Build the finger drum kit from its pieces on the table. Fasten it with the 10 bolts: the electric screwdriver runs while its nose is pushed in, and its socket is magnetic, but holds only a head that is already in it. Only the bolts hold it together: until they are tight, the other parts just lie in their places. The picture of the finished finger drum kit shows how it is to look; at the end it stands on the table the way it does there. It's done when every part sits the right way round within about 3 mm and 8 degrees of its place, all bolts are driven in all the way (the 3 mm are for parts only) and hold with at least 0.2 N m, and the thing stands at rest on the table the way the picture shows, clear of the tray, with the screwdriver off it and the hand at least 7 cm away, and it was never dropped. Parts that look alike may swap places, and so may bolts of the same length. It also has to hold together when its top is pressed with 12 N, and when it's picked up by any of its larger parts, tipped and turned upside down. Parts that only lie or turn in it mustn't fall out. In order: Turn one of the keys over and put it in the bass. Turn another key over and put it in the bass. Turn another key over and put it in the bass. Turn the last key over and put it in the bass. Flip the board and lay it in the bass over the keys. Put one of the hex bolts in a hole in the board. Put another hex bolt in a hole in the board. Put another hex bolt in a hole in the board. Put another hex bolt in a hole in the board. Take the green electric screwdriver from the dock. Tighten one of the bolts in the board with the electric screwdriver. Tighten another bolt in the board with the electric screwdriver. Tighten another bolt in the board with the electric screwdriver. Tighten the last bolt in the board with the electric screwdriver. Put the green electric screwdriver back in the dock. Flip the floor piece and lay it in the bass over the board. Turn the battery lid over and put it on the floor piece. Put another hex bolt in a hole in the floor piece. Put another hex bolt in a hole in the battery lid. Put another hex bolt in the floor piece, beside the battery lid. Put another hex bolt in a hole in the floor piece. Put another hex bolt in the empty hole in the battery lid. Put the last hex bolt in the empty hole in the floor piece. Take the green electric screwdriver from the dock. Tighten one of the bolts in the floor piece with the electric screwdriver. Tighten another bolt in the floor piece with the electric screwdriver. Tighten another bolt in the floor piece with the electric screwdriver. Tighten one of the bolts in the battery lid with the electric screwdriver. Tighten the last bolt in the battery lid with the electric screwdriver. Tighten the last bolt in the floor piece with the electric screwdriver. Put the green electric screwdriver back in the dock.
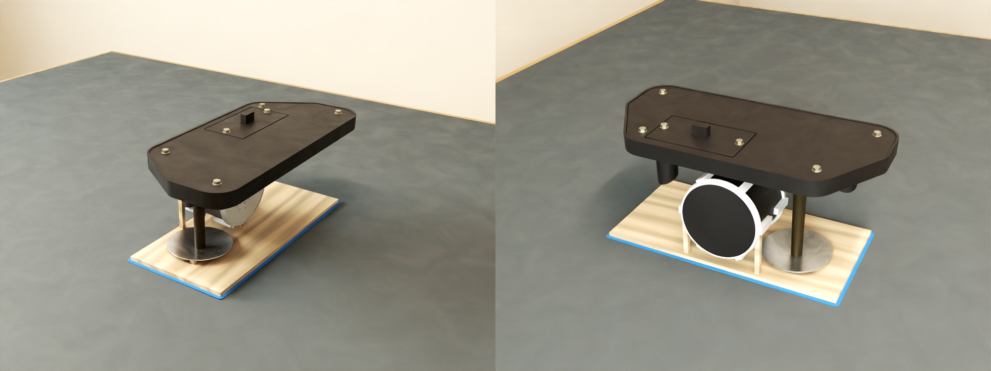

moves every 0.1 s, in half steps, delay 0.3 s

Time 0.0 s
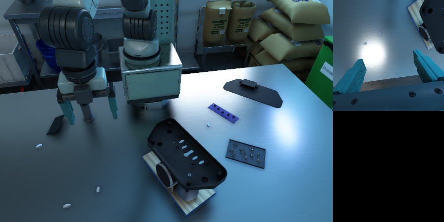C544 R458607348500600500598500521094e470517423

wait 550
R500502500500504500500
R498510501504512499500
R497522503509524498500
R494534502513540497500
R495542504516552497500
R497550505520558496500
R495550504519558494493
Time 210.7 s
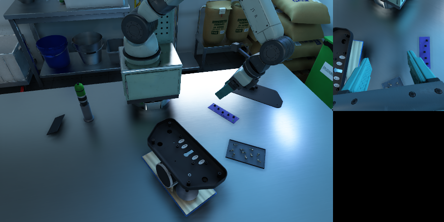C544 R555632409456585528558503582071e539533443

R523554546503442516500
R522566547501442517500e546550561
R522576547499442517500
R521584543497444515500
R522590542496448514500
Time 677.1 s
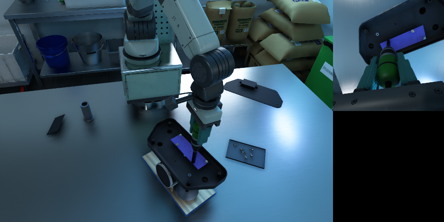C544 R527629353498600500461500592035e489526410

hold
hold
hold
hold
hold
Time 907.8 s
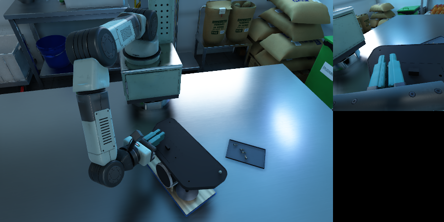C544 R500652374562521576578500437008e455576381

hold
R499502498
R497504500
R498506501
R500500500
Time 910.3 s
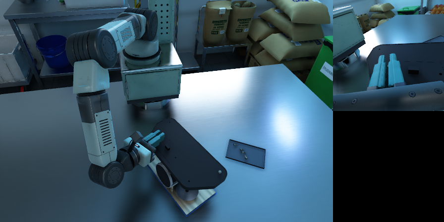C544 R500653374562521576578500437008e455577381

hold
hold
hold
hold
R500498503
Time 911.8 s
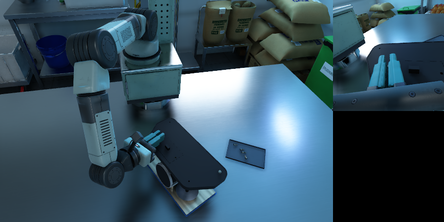C544 R500654375562521576578500437008e455577381

R500504500
R500504500
R500504500
R500506500
hold
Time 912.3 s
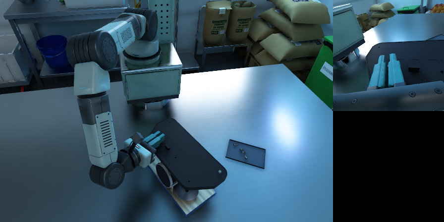C544 R500655375562521576578500437008e455578380

R500500500
hold
hold
hold
hold
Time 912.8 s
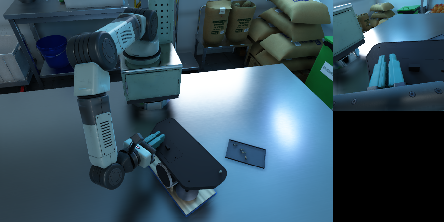C544 R500655375562521576578500437008e455579380

hold
hold
hold
hold
hold
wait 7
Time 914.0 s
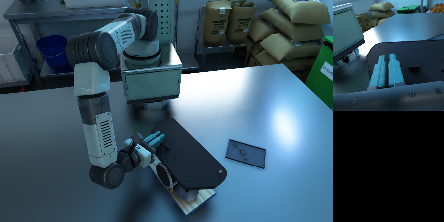C544 R500655375562521576578500437008e455578380

hold
hold
hold
hold
hold
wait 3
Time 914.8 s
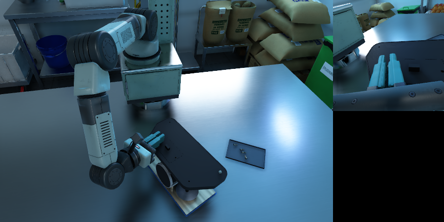C544 R500655375562521576578500437008e455578380

hold
hold
hold
hold
hold
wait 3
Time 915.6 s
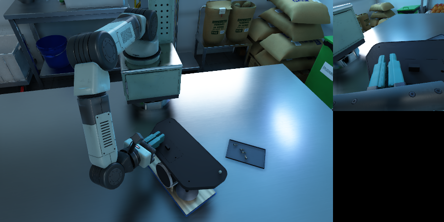C544 R500655375562521576578500437008e455578380

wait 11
R500500500500498500514
R500500500500498500505
hold
hold
R500498500
R502486499
R506474500498496501500
R521470509488482505500
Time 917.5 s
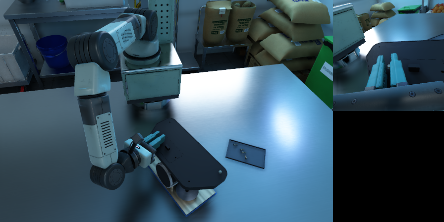C544 R500655375561521576578500438013e456579380

R535470517478464508500
R545470522472454508500
R549470521471452509500
R548474520471450509500
R548476520470450507500
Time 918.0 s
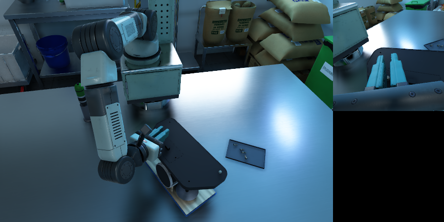C544 R504649376549530582586498449013e462570381

R547480518470452505500
R553482516469450500500
R551488514470450499500
R554492514468450496500
R553498513469452492500
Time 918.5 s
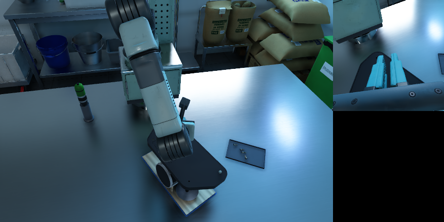C544 R517642382507556583600496494013e483554386

R556502513471452491500
R559510513471450488500
R559518510473450484500
R559530510476450481500
R560542512478452480500
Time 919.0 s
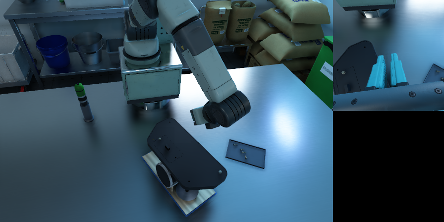C544 R531640386477577560592496540013e500544396

R561556514478452477500e532506510
R564568514481452474500
R563574512484454475500
R560576512486454475500
R560580512486456475500
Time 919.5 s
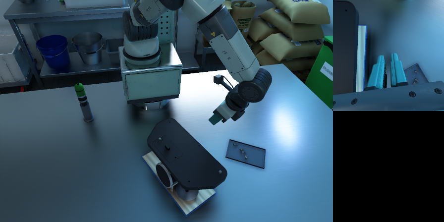C544 R548650389472592527562496578013e510542402

R557580515489460475500
R554576514491462477500
R547566512490466479500
R535552510493474482500
R520534504495484488500
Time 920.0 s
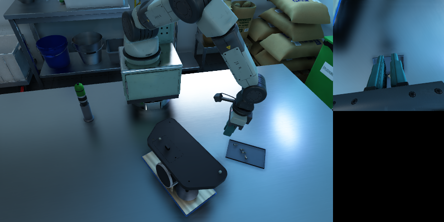C544 R563669392486599508527496596013e521551401

R508516501
hold
R502500499
hold
hold
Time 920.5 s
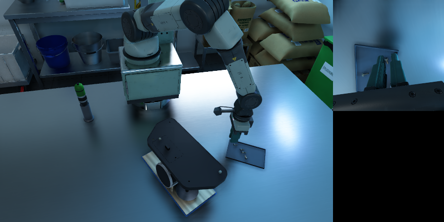C544 R573683395500600500502500600013e527557402

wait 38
R499506496500498500500
R496516493500494500500
R495522491500494500500
R498522494
R500516497
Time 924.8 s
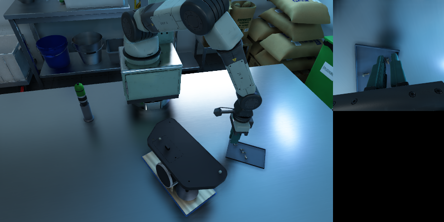C544 R573684394500600500501500600013e527558401

R502514499
R500510500
hold
hold
R500500500
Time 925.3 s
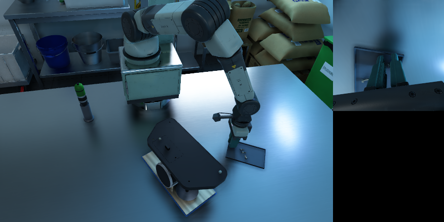C544 R572689393500600500499500600013e528562400

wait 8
R501500502500498500487
hold
R500502500500500500500
hold
hold
hold
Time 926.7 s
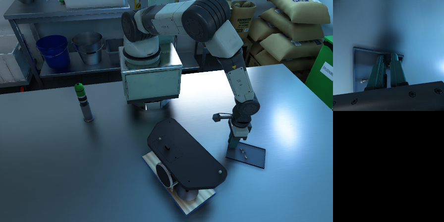C544 R573690393500600500498500600009e529562400

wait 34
R500500500
R500490500
R498474501
R485450497504512507500
R467432489506526516500
R455418484508536522500e455456496
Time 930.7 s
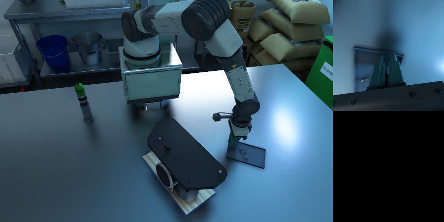C544 R572688393500600500498500600008e529562400

R450412482509540523500
R448408482511542525500
R446404483511542525500
R442406481514544525500
R441410480515548527500
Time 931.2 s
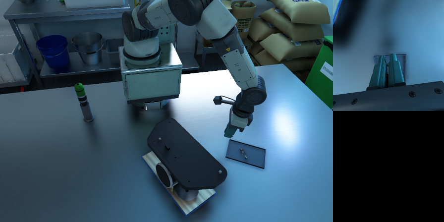C544 R562668390485599508526496596008e519551400

R438422479518550527500
R435428479522552526500
R437446478525552523500
R439460478527552522500
R442476481528552518500
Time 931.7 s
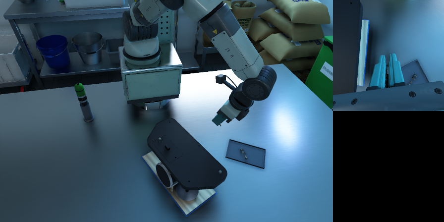C544 R546644384471591531566496575008e510541402

R445486481529552515500
R449496483532552513500
R448504482532552510500
R448510482531552505500e437548459
R450514482531550503500
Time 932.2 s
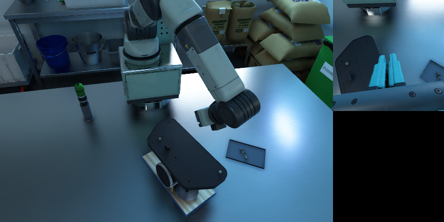C544 R531636379480574565594496534008e500546394

R449518480533550498500
R449522480533552496500
R448526476532552494500
R452528475530552493500
R457528477529548491500
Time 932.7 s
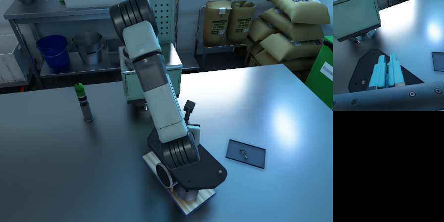C544 R517639374516550585599496484008e484559384

R459530477526544491500
R469528482520534493500
R481524490510520497500
R492516496504508499500
hold
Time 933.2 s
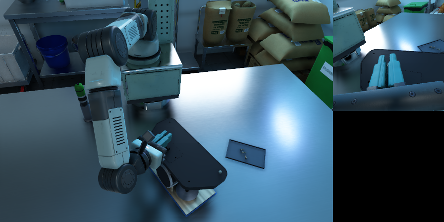C544 R504647368556524579582499442008e463575380

hold
R500500500
hold
hold
hold
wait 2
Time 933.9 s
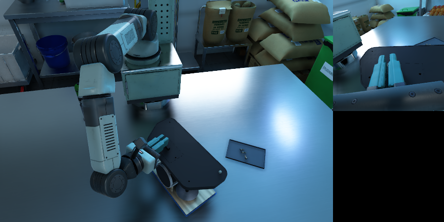C544 R503650367561521576578500438008e459580379

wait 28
R497500503
R486502512
R474504519
R465504524
R462504527500502500500
R467508523
R477510517498500501500
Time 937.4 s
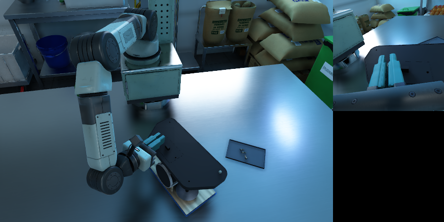C544 R499650370561521576578500437008e457578380

R489506509
hold
hold
hold
hold
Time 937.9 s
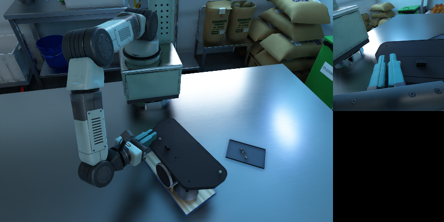C544 R493652374562521576577500437008e453576382

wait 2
R502502499
hold
R500504500
hold
R498504501
R500504500
R500504500
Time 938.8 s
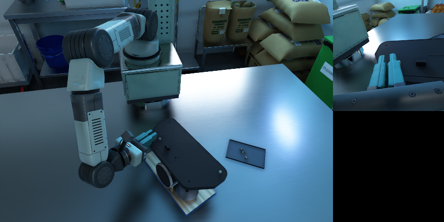C544 R493652374562521576578500437008e453577381

R500504500
R500504500
R502504499
R502504499
R501504502
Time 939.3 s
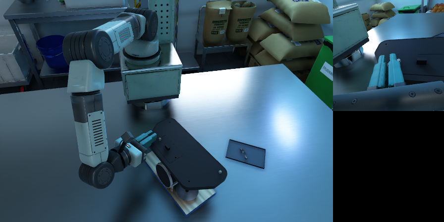C544 R493653374562521576578500437008e453577381

R501504502
hold
R500504500
hold
R500500500
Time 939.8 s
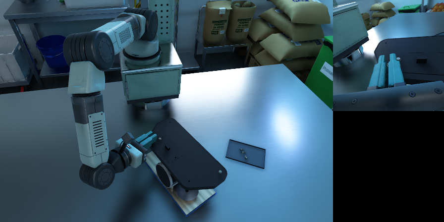C544 R493654374562522576578500437008e453578381

hold
hold
hold
hold
hold
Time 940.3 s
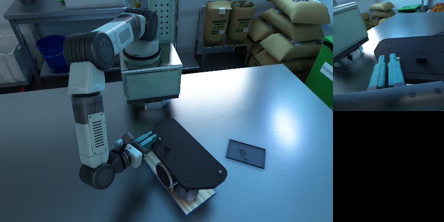C544 R493655374562522576578500437008e453578381

hold
hold
hold
hold
hold
